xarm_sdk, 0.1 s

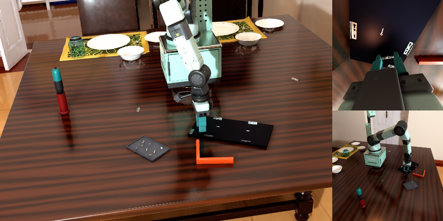R 406 -36 24, 0 0 -100, 100 0 0, 35. Camera 1885 -324 947, -87 9 -49, 14 99 -6
arm.set_servo_cartesian([406.1, -36.0, 24.3, -179.9, -0.1, 90.0])
arm.set_gripper_position(313)

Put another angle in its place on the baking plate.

arm.set_servo_cartesian([407.1, -35.7, 27.3, -179.9, -0.1, 90.0])
arm.set_gripper_position(253)
